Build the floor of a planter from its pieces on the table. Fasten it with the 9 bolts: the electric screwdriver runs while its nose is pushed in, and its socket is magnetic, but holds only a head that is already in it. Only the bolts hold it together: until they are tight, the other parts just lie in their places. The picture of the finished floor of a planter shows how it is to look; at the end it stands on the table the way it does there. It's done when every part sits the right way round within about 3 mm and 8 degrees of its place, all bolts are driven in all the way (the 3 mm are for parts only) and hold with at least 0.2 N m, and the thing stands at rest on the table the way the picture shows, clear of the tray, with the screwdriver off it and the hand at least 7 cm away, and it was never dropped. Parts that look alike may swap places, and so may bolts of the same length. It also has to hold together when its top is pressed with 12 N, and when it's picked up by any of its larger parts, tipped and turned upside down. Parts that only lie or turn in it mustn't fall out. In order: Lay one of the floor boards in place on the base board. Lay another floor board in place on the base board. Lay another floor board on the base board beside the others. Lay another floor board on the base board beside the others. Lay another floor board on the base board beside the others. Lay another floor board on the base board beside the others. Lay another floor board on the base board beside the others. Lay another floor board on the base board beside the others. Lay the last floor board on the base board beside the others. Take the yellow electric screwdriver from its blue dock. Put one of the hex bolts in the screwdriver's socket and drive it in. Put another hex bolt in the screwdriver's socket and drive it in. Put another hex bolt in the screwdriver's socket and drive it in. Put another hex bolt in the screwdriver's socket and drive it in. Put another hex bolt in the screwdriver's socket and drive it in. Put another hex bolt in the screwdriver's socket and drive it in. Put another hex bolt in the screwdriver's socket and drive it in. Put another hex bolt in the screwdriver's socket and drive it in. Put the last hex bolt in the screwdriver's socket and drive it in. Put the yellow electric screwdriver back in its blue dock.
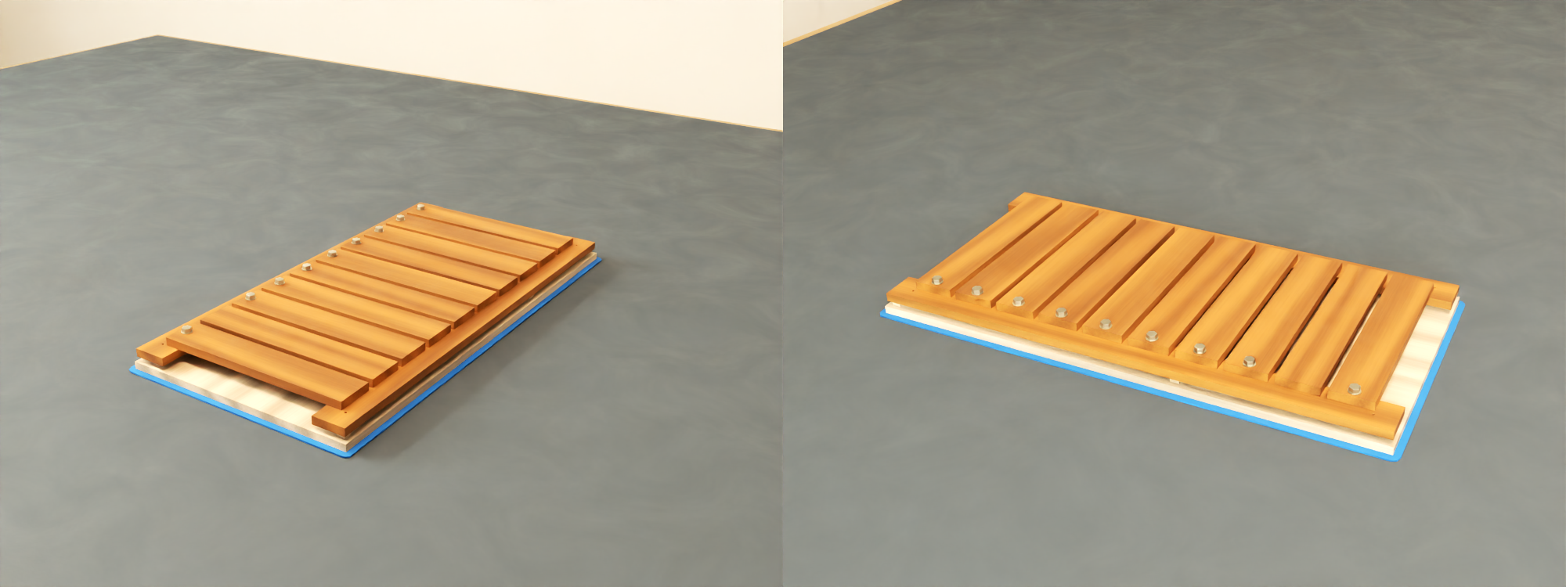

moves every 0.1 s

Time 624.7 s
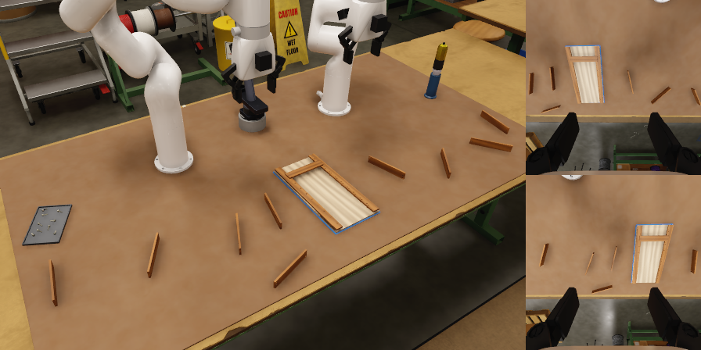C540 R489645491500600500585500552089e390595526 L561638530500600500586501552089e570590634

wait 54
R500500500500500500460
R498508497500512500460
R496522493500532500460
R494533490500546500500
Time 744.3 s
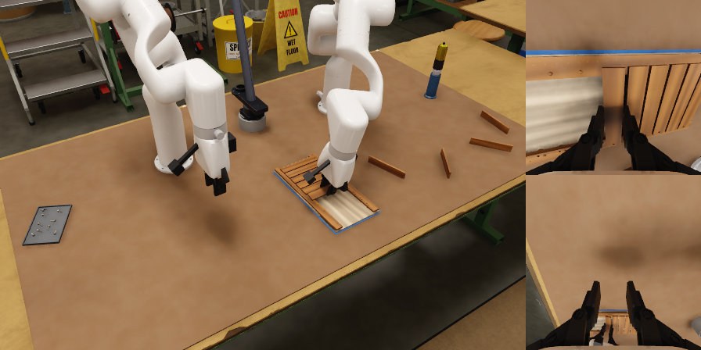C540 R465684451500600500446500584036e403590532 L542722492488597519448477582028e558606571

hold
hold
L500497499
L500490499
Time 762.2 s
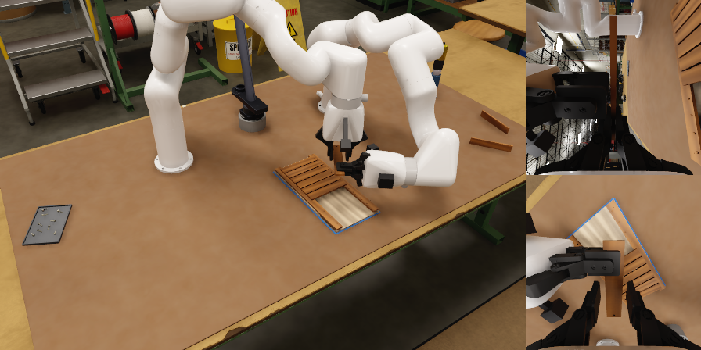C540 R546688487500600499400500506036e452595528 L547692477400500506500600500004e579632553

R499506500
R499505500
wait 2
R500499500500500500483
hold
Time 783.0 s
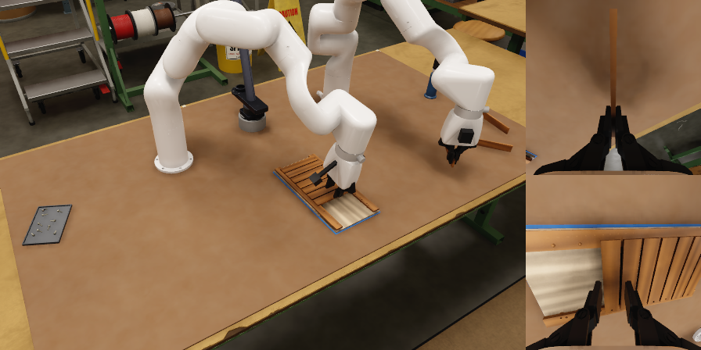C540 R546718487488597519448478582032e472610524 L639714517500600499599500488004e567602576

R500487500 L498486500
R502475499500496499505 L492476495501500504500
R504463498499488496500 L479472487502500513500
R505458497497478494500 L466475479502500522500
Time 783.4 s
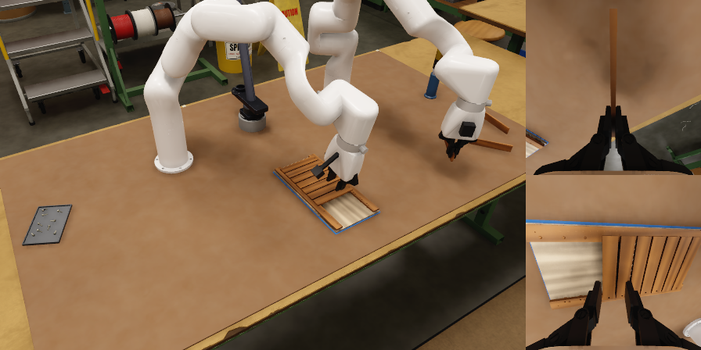C540 R546709486489598518441479578036e468606525 L635706515493600500599507488004e567600579

R505456495496468491500 L459481474502499527500
R504461494495461491500 L455489472503499530500
R503466491494460492500 L454493469503499531500
R504471493494462493500 L454494468503499532500
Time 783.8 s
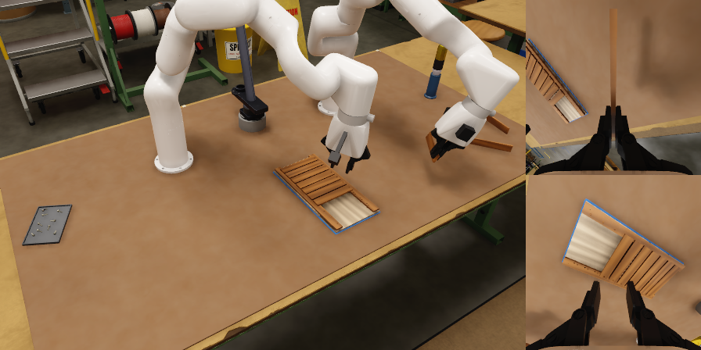C540 R548692484496600506408494539036e459600525 L618700503455589502589545490004e574606571

R504477494495469495500 L453495468503499532500
R502484494496479497500 L454496470503499531500
R502491497498489499500 L455496469503499531500
L455497468503499532500
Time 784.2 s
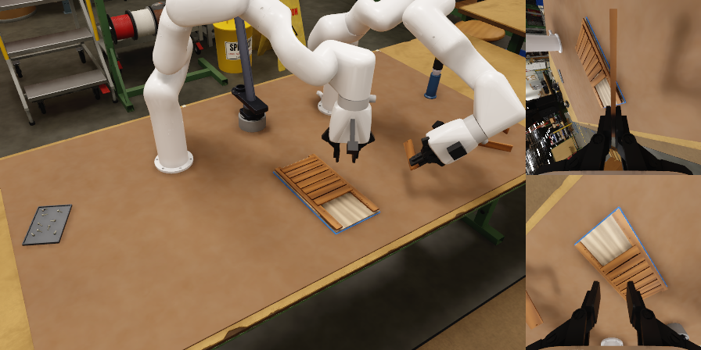C540 R550684482500600500400500506037e455597525 L599697490422562505562578493004e585621562

L455497468503499532500
L456496468503499531500
L457496470503499530500
L457496474503499528500
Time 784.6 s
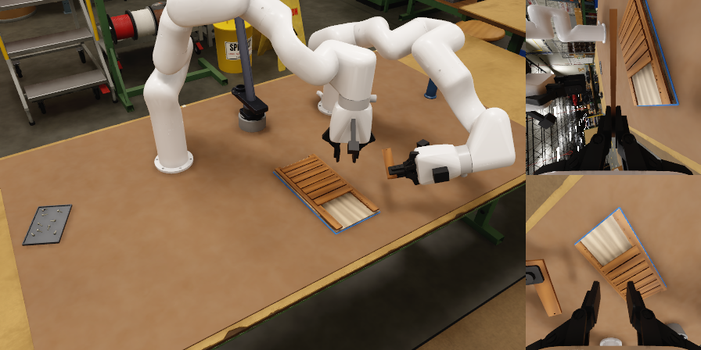C540 R550685482500600500400500506037e456598525 L583696478405529507529596497004e594641555

L458495480502499522500
L456493484501499516500e488510492
L455494492501499509500
L457497499
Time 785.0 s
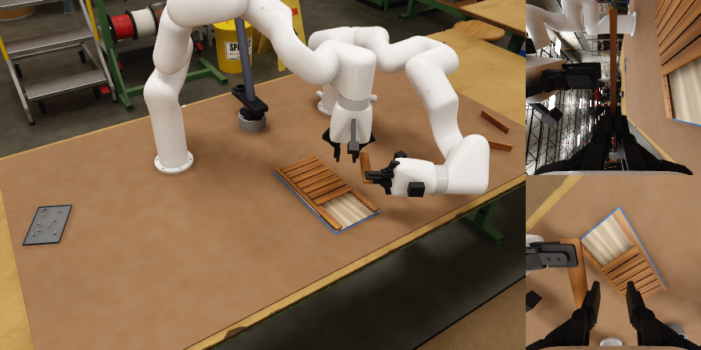C540 R550685482500600500400500506037e456598525 L562693470400500506500600500004e590647552

L462496502
L470497503
L485498502
L496500501500500500500
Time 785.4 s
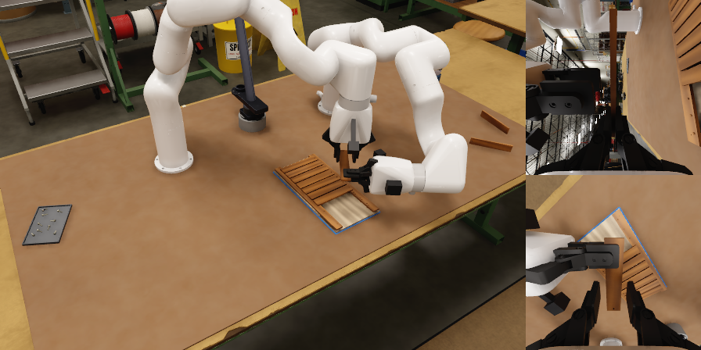C540 R550685482500600500400500506037e456598525 L550692471400500506500600500004e584639552

hold
hold
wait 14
R500501500
R499505499
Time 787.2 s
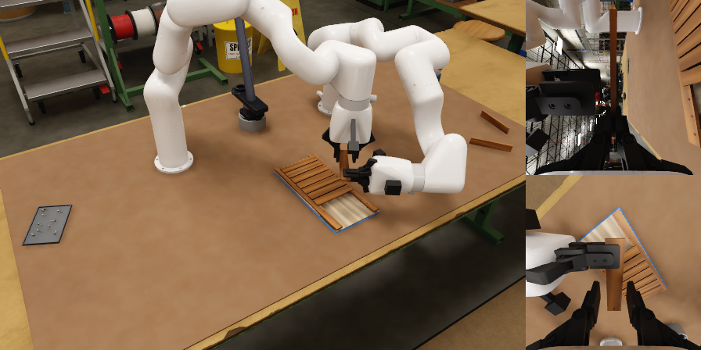C540 R550685482500600500400500506037e456598525 L550692471400500506500600500004e584639552

R499509499499500500500
R499509499
R500506500
R499505499
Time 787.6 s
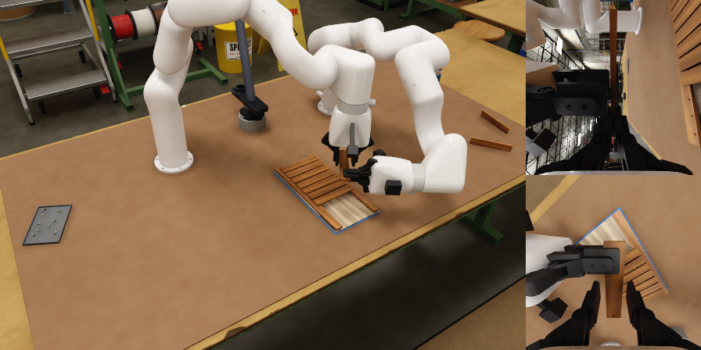C540 R549688481500600499400500506037e456598525 L550692471400500506500600500004e584639552

R499505500e502500504
R500502500
hold
hold
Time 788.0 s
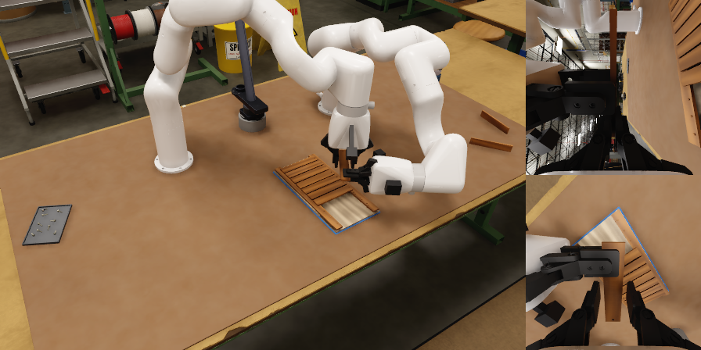C540 R549689481500600499400500506037e457598526 L550692471400500506500600500004e584639552

R500500500500501500482
hold
hold
hold
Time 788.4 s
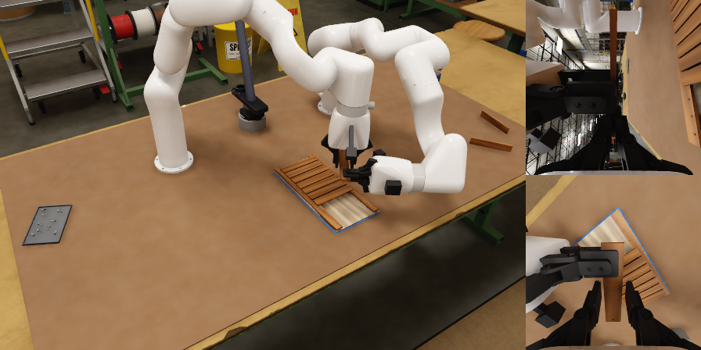C540 R549689481500600499400500507029e457598526 L550692471400500506500600500004e584639552

hold
hold
hold
R500500500500500500493
R500500500500500500504
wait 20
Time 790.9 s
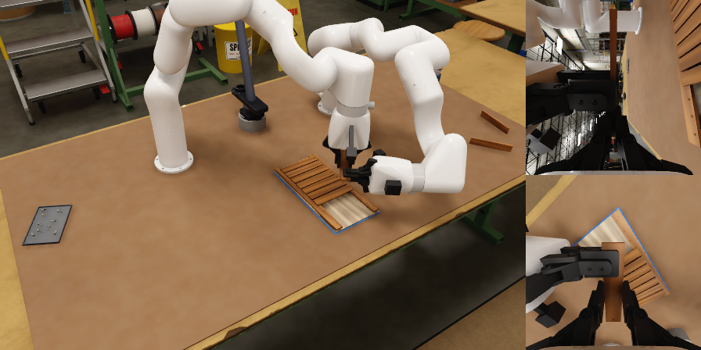C540 R549689481500600499400500507024e457598526 L550692471400500506500600500004e584639552

L500500500500500500516
hold
hold
hold
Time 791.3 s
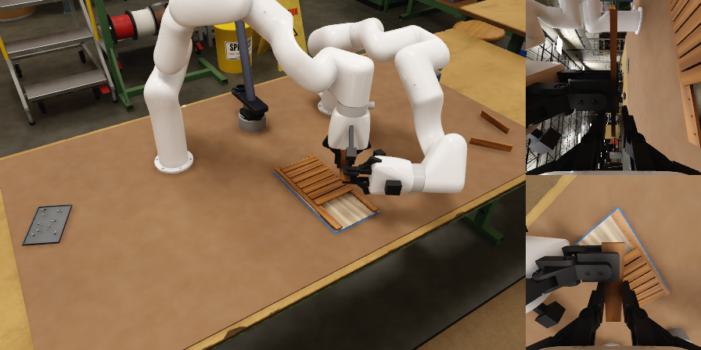C540 R549690481500600499400500507024e457598526 L550692471400500506500600500021e584639552

hold
L509500499
L523500499500500500506
L537501500500500498500
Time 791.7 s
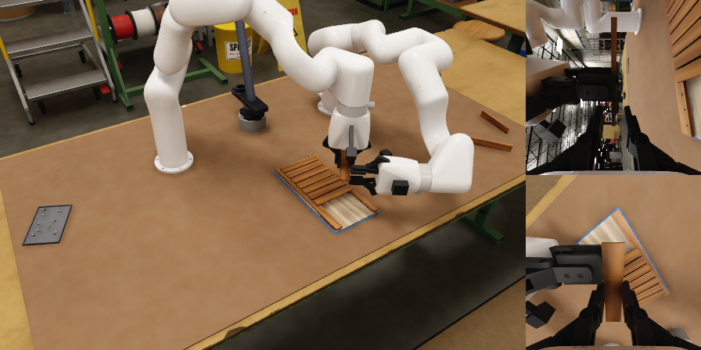C540 R549689481500600499400500507024e457598526 L557692471400500506500600500028e586641552

L543501501499500497500
R499506500501506501500 L546502506496500491500
R499515500503516502500 L548506514493501482500
R499526500505527504500 L546505519490502474500e495467509
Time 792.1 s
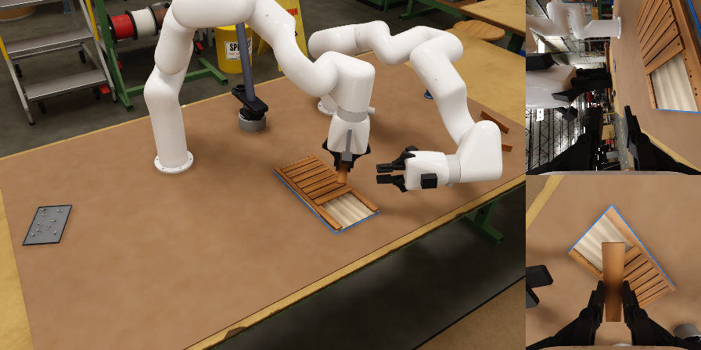C540 R549694482498600502403497522024e458599526 L576694475402519506519598493028e593642554

R501531498506536506500 L546507523489503469500
R501535498507539508500 L547509526489504468500
R501537498506541509500 L549511528489505467500
R501535499505534508500 L548510528490508468500
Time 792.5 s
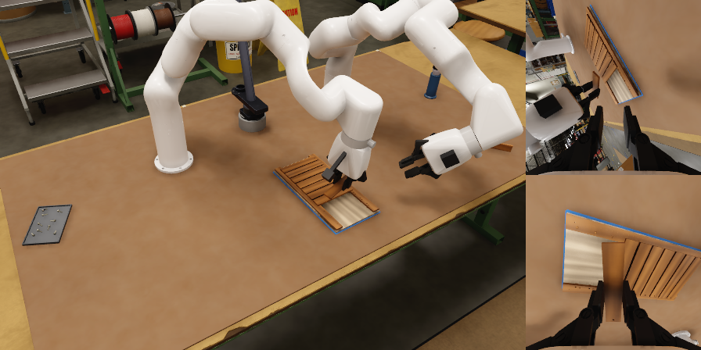C540 R549709481490599514431483570024e469607524 L596698486421561504559578477028e586624560

R501530498503526507500 L549508527491511468500
R500525498502516505500 L551507528490513469500e475471515
R501521500501507502500 L551508530490516472500
R501514501 L550509531489519475500
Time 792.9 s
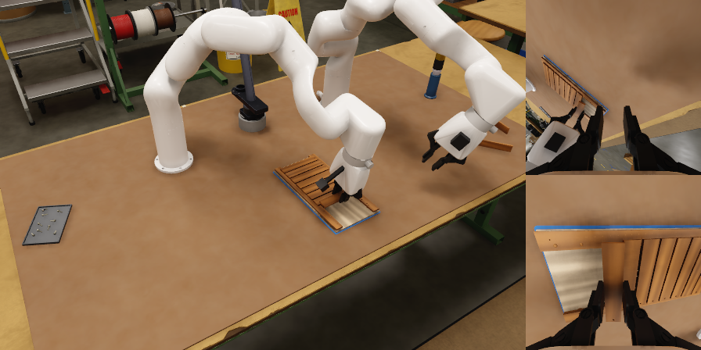C540 R550719480487597519448477582024e475614522 L617701498453588506577544454028e577612566

R500507501 L550510529489522478500
L547509527490524481500
L546509528490527484500
R500500500500500500500 L549508529490531486500
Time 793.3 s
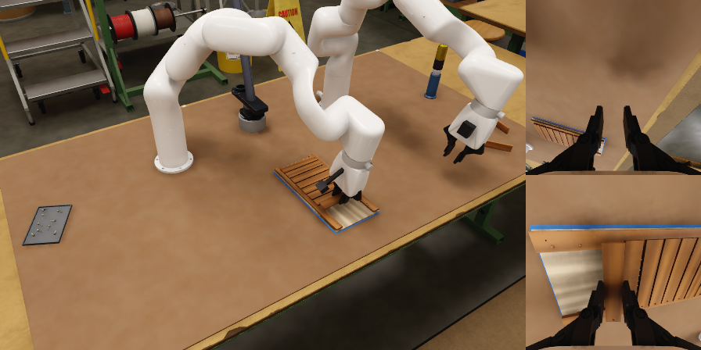C540 R550720481488597519447478582024e476614522 L637705510479598503562516423028e575606573

L549509529490534489500
L545509528492536492500
L545508530494537493500
L544508529495538494500
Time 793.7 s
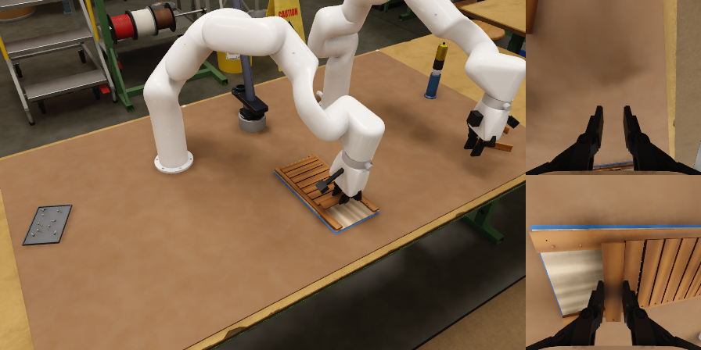C540 R550719480488597519448478582024e476614522 L657708523491600500515502401028e580604577

L544509528496539494500
L541509526498537494500
L534506521499530495500
L524503513499521496500
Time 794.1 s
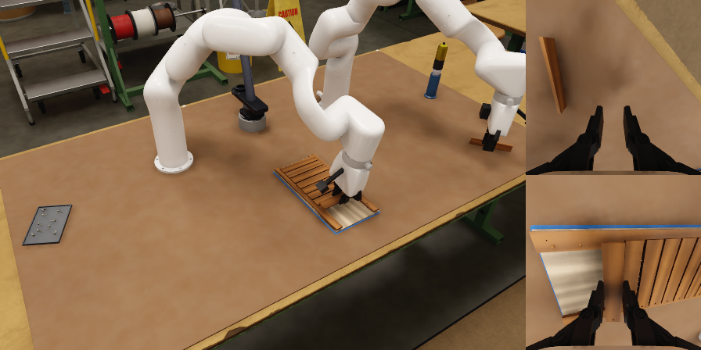C540 R550719480488597519448478582024e476614522 L672711532498600500470500405028e588605579

L511501507499509498500
hold
hold
hold
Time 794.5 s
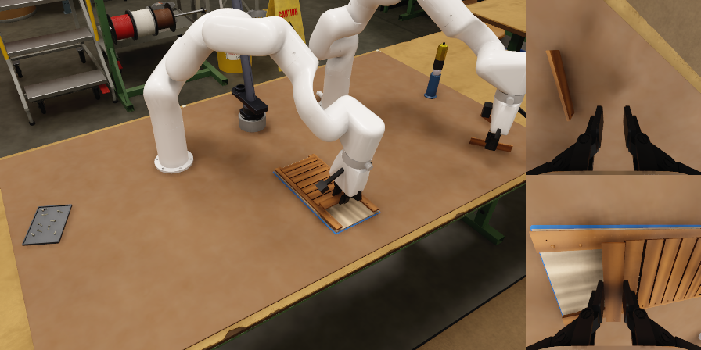C540 R550719480488597519448478582024e476614522 L674711534500600499463499407028e589606579

hold
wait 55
R500501500 L501500504
R500504501 L502502516
R500507501 L503504530e498494507
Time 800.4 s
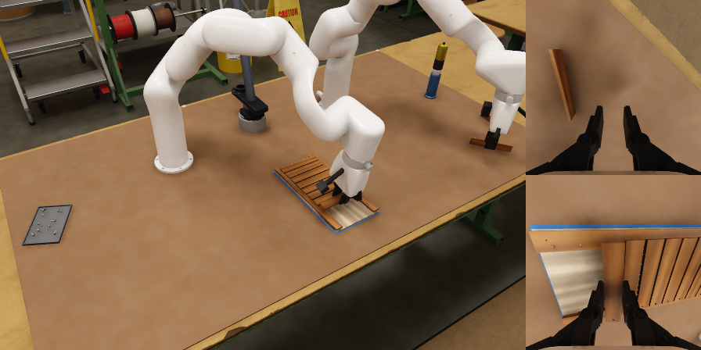C540 R550720480488597519448478582024e476615522 L674711535500600499462499407028e588605580

R500507501 L505505542
R500505500 L505506543
L507511540
R500501500499500500514 L504518528
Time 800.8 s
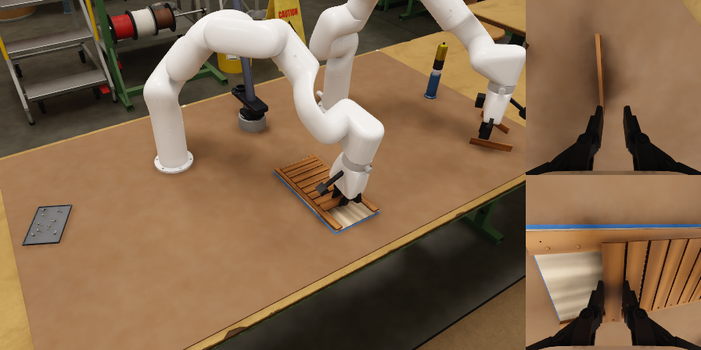C540 R550722481488597519448478582024e477615522 L677714554500600499463499407028e589602585

R500501500500500500507 L502523514
L501523504500500500490
L499520500
L499514499
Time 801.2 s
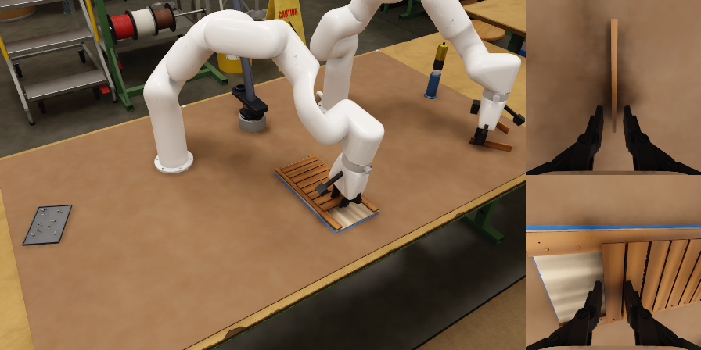C540 R550722481488597519448478582031e477615522 L677724557500600499463499407028e592605583

L500507499
hold
hold
L500500500500500500482
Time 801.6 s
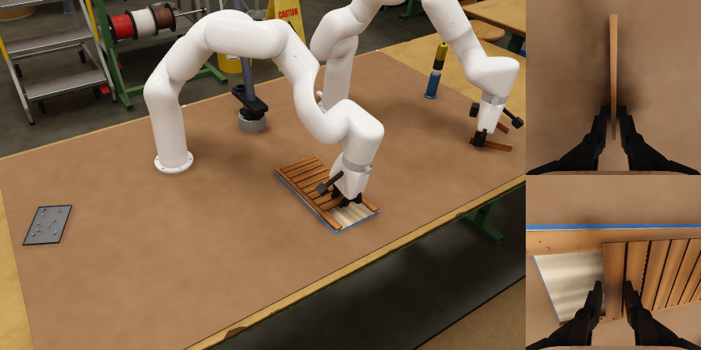C540 R550722481488597519448478582031e477615522 L677725557500600499463499407018e593606582

hold
hold
hold
hold
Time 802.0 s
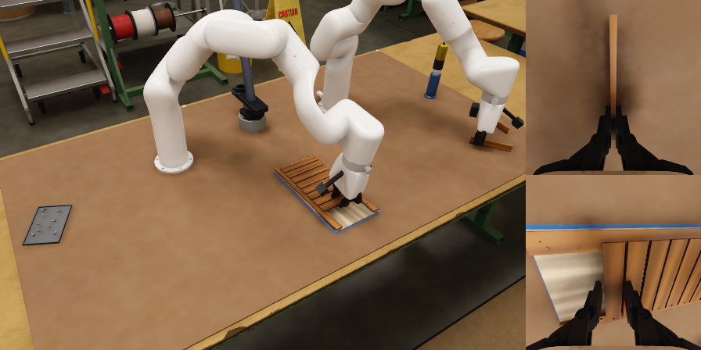C540 R550722481488597519448478582031e477615522 L677725557500600499463499407005e593606582

hold
R500497500
R500491500
R501487499
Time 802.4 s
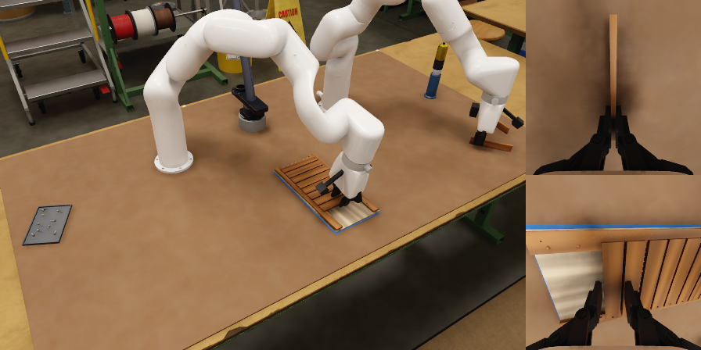C540 R550721481488597519448478582032e476615522 L677725557500600499463499407005e593606582

R501491499
L500496500
L500486501
L500477501
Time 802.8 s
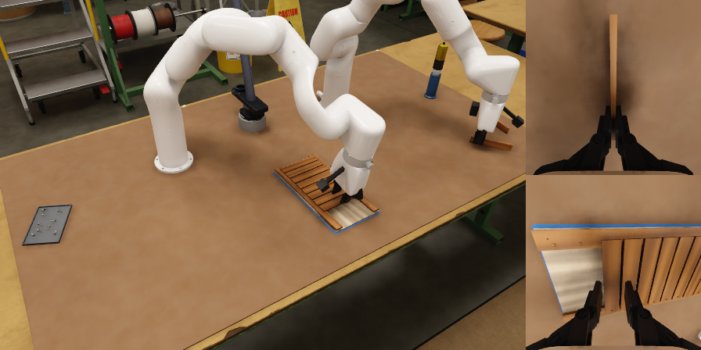C540 R550718481488597519448478582031e476614522 L677723557500600499463499407005e592605583

L501474501
L500478499
L501487499
hold
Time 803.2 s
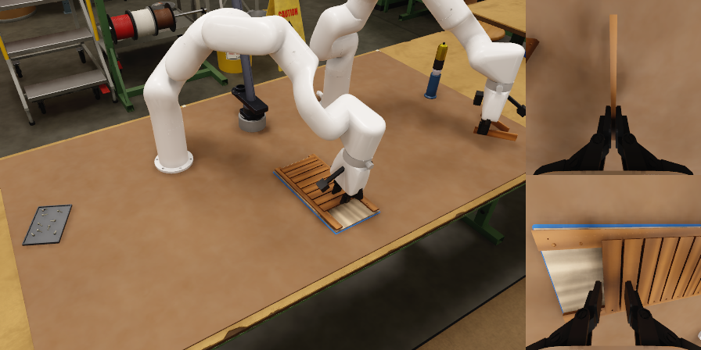C540 R550718481488597519448478582031e476614522 L678714557500600499463499407005e589601586

hold
hold
hold
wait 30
R500491501500499500500 L499490499
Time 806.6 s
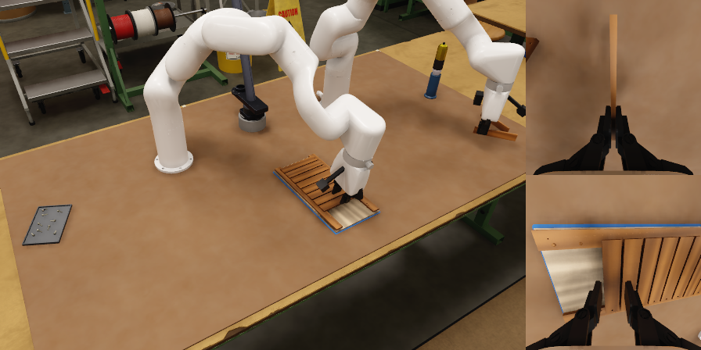C540 R550718481488597519448478582031e476614522 L677714557500600499463499407005e589602586

R500478501500497499505 L498478498500500501500
R502469500501484496500 L489470490500504505500
R500470499502466494500 L473473481501509512500
R500476499503455493500 L461479472500514517500
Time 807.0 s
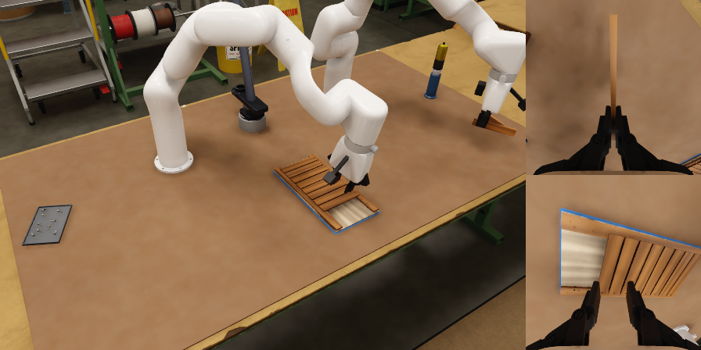C540 R550708481488598517429480567037e472610522 L672704553493600499458496409005e586599590

R501479498503451491500 L455486469499516520500
R501486497503451491500 L453493469498516522500
R502489498503451491500 L453497468497516522500
R503489498503449491500 L453498466496516523500
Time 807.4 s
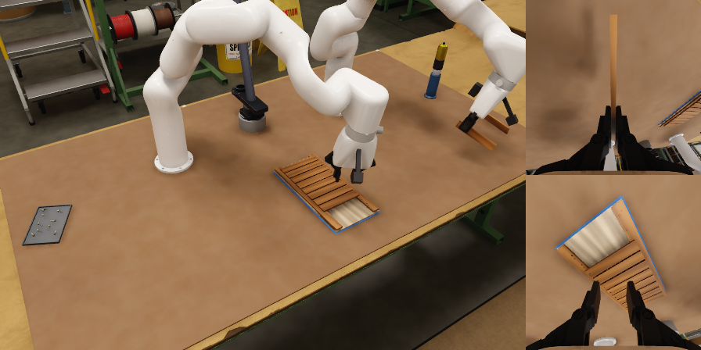C540 R551700480491599513401491492036e467606519 L651700538462592502440477424005e588601587

R501491497503450491500e493495498 L453500466495515523500
R500492497503450492500 L452500466493514523500
R501490497502450493500 L453499467492513523500
R501491497501450493500 L454497467491513522500e512520482
